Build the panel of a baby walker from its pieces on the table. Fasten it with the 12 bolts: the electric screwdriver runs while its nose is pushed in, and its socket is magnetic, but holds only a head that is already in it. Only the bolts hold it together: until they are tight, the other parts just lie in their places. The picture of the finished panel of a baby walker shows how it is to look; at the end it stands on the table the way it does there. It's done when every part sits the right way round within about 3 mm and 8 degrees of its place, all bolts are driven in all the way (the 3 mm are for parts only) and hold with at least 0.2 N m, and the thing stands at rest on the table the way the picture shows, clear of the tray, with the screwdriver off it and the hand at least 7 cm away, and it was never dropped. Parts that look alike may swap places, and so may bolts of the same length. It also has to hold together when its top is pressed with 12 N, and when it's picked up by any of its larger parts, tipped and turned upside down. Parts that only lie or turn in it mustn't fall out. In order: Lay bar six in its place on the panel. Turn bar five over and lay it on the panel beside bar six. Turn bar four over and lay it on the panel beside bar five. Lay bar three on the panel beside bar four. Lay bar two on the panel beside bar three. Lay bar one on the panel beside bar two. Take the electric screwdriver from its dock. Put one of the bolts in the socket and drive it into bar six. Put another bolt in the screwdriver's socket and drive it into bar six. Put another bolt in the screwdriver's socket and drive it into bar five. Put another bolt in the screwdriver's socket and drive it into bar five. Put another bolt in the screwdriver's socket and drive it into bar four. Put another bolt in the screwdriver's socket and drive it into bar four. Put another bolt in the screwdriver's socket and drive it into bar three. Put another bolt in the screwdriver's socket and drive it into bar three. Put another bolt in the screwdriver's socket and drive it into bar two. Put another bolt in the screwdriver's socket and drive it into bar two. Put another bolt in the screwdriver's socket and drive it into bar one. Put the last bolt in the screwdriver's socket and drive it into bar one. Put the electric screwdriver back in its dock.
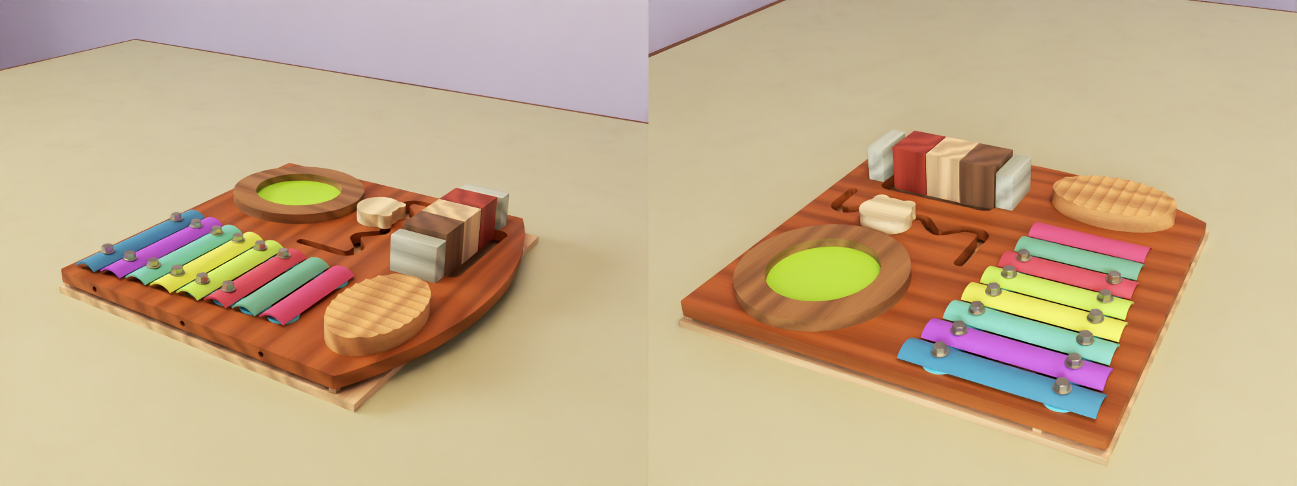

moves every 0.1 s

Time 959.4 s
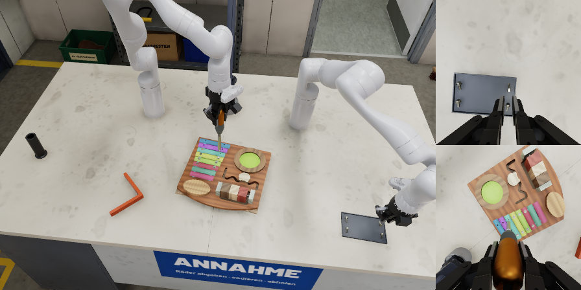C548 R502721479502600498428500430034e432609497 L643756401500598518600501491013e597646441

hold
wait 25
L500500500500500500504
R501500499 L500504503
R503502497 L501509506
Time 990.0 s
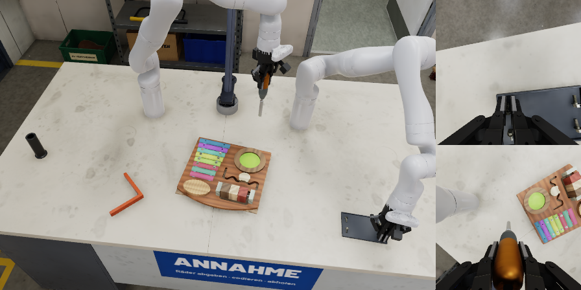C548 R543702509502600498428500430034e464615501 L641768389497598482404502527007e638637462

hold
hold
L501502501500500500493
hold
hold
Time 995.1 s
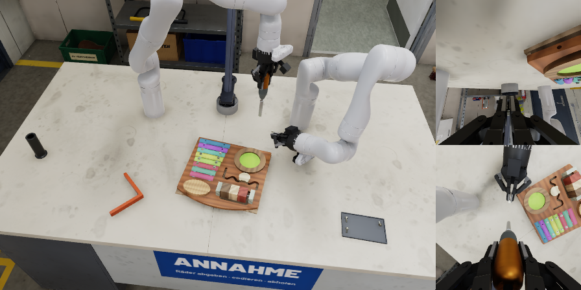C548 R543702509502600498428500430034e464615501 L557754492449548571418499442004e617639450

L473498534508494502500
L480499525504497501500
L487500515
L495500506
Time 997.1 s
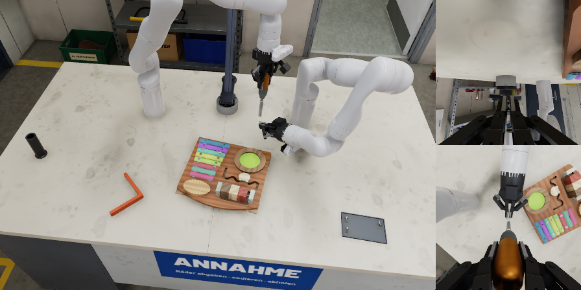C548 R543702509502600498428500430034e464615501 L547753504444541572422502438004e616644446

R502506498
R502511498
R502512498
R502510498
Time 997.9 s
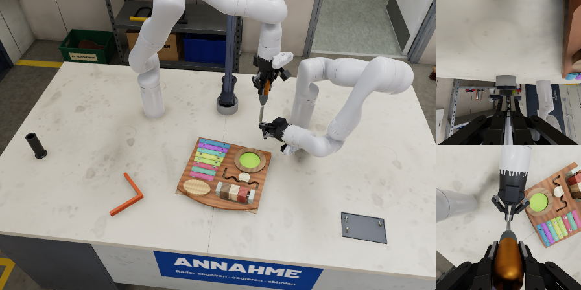C548 R544709507502600498428500431034e466616500 L547753504444542572422502438004e616644446

R500503500
R500504500
R500505500 L499498501
R500506500
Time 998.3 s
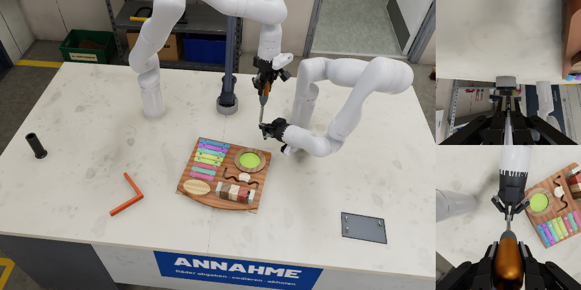C548 R544710507502600498428500431034e466616499 L547754504444542572422502438004e616644446

R500506500
R499506500
hold
hold
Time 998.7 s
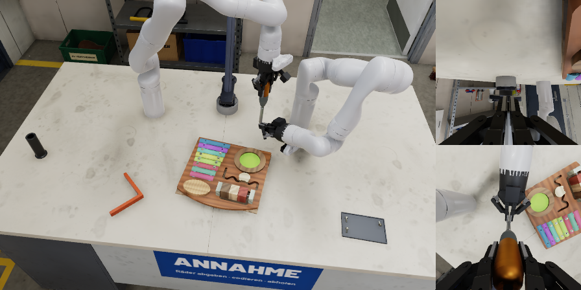C548 R544711507502600498428500430034e466617499 L547753504444542572422502438004e616644446

hold
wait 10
R500501500
R500500500 L500499500501500500514
hold
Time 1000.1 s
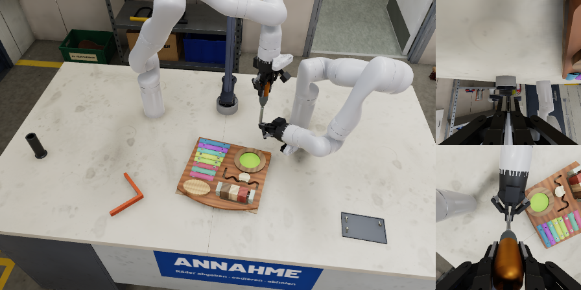C548 R544710507502600499428500431034e466617499 L547753504444542572422502438004e616644446

hold
hold
L501500498
R500493500 L504498495
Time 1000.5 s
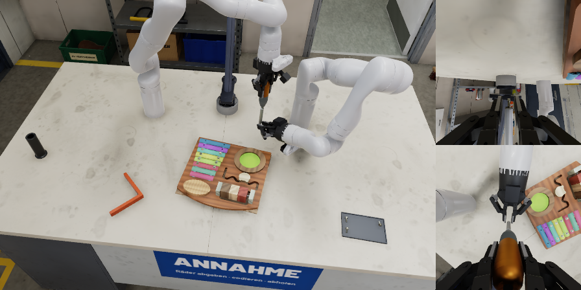C548 R544711507502600498428500430034e466617499 L547753504444541572422502438020e616644446

R497488498 L508496490500499500489
R486490492 L514494482500497498500
R472498484 L520492476501495496500
R462504479 L523495473502491493500
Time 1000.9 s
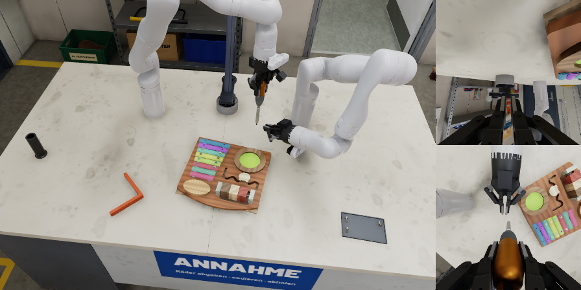C548 R538709504502600498428500430034e460614500 L553750497443543570424505435008e618639450

R458504478e461489498 L523499473503488491500
R457504477 L522502474504487489500
R458505477 L522502475504486489500
R458505477 L522503475503486489500
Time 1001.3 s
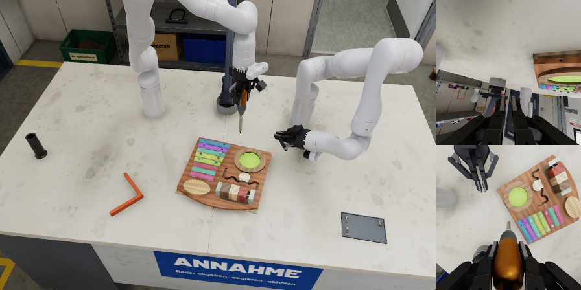C548 R521711494503600498428501430034e444609500 L563750486437549560440518422008e622634456

R458506478 L522502475504486489500
R465511481 L521502475504486488500e503490511
R474517486 L522502475503486488500
R485518492 L522503475503487489500
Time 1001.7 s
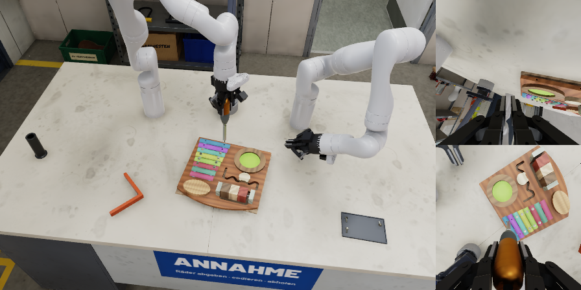C548 R506716486502600498428501430034e433607502 L572751476434557550461531413008e623629461

R494515497 L523503475503486489500
R500508500 L522503476504486489500
R500503500 L523502475504486488500
L522502475503487489500
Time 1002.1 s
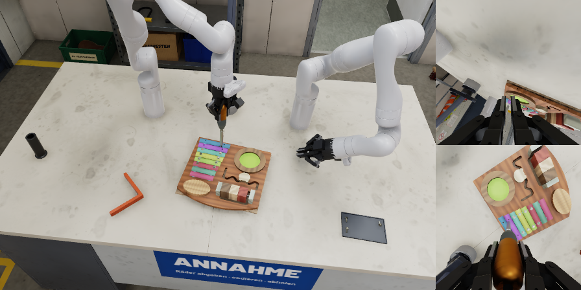C548 R504721485502600498428500430034e433608500 L582752466435565540486541410008e622626464

L522502475503486489500
L522503475503486489500
L522503475503486488500
L523503475503486488500
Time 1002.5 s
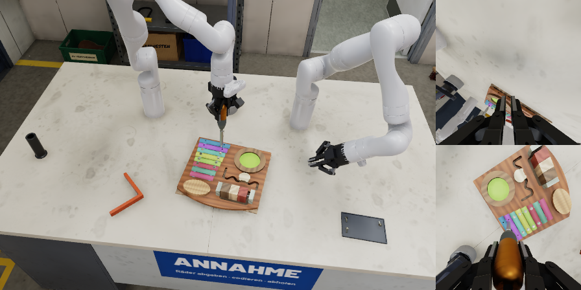C548 R504721485502600498428500430034e433608500 L592753455439574530512545412008e619624465

L523502475503486489500
L523502475504486489500
L522502475504487488500
L522503475503487488500
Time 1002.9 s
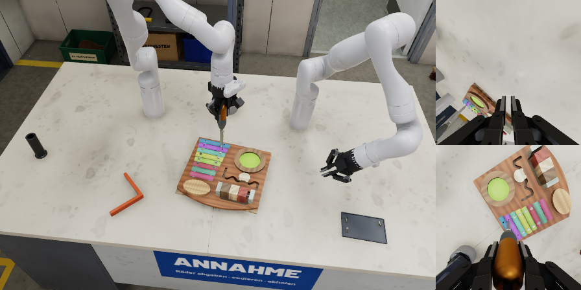C548 R504721485502600498428500430034e433608500 L601753445447582523537546419008e615623464

L524503475503486488500
L524503475503486489500
L523503476503486489500
L523502476503486489500
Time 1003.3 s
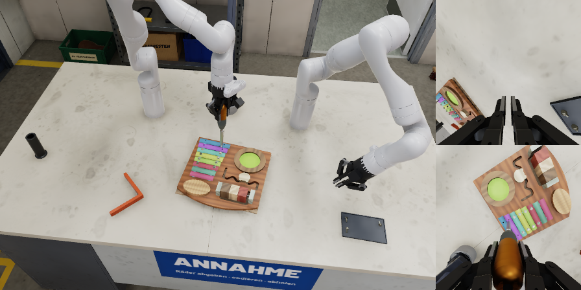C548 R505721485502600498428500430034e433608500 L611754435457589517560542431008e611624462

L522502476504486488500
L523503476504486488500
L522503475503487488500
L523502475503487488500
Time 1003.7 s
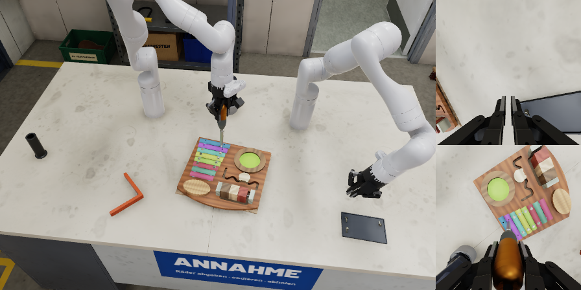C548 R505721485502600498428500430034e433608500 L621755424470594514579533448008e605627457

L522502474503486489500
L523502475503486489500
L523502476503486488500
L522503476504486488500
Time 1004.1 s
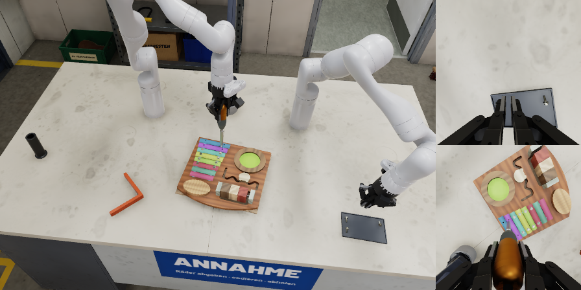C548 R505721485502600498428500430034e433608500 L630755414483598514592521467008e600634451

L523503476504486489500
L522502476503487489500
L521502477503488489500
L517501482502490491500
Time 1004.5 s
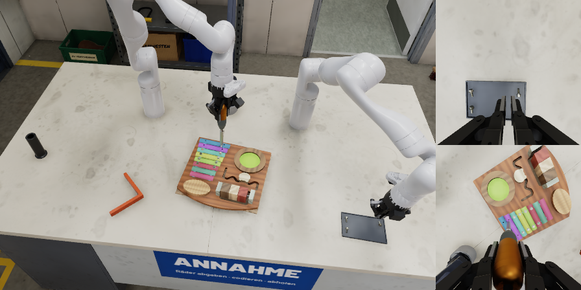C548 R505721485502600498428500430034e433608500 L638756405494598517598508485008e597643443

L512501489501493494500
L506500495
hold
L501500500
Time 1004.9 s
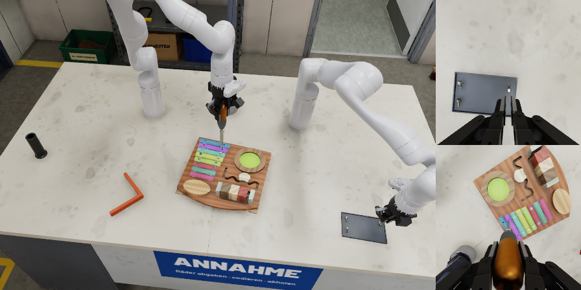C548 R504721485502600498428500430034e433608500 L642757401500598518600502493008e596647441

L500500500500500500500
hold
L500500500
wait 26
R501500499e499502495 L500502502500500500503
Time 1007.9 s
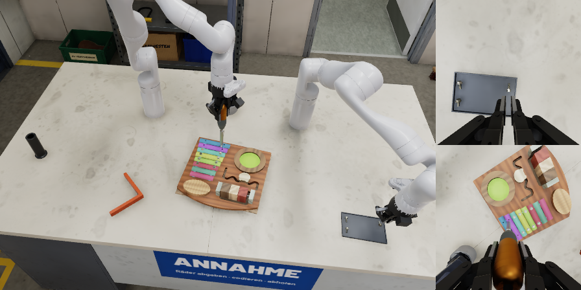C548 R505721485502600498428500430034e433608500 L643757401500598518600502493008e596647441

R502502498 L501507505500501500500
R503503497 L501513510500503500500
R503503499 L501517514500504500500
R501503499 L501517513500503500500
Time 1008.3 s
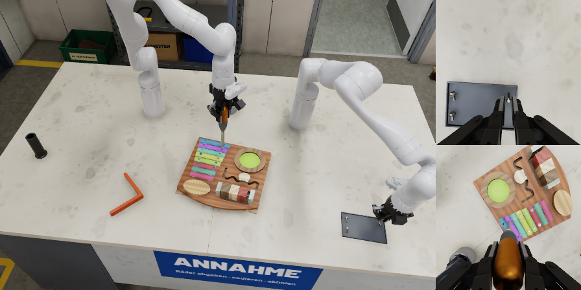C548 R506722485502600498428500430034e434609498 L643761405500598518599502490011e596647441

L501514508500502500500
R499501500 L500511503
R500500500 L500509501
R500501500 L500506501500500500503
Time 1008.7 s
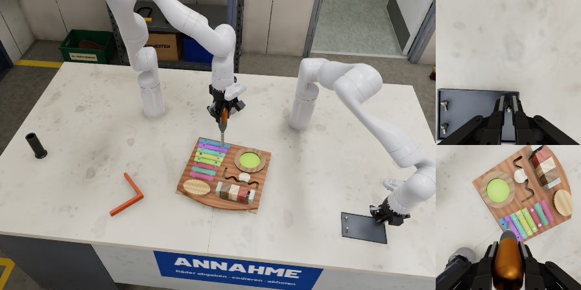C548 R505723485502600498428500430034e434609498 L643767407500598518599502488011e596648440

R500502500 L500503501500500500503
R500503500 L500501500500500500497
R500505500
R500506500
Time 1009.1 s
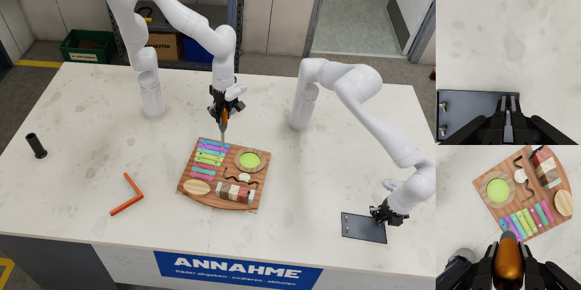C548 R506724484502600498428500431034e435609497 L643767407500598518599502488006e596648440

R499505500 L500502500
R500502500 L500503500
R500500500 L500503500
L500502500
